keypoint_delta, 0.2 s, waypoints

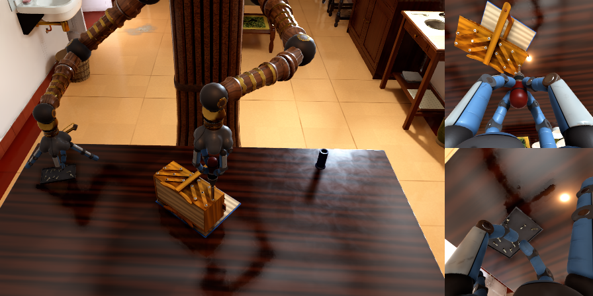R -688 1171 1204, 0 100 0, 18 0 -98, 10, tips 0 -15 163, 144 0 159, 0 15 163, -145 0 159. L -17 886 910, -1 100 1, 83 1 56, 28, tips 0 23 178, 23 -1 177, 1 -25 178, -25 -1 178. Base. Camera 1982, 1 66 75, 100 -2 0

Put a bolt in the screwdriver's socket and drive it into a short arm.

R500500500499500505501500496t500500500i502500498m500500500r498500498 L500498500488500492512500508t496475485i466500477m498543468r542496470 B500500500
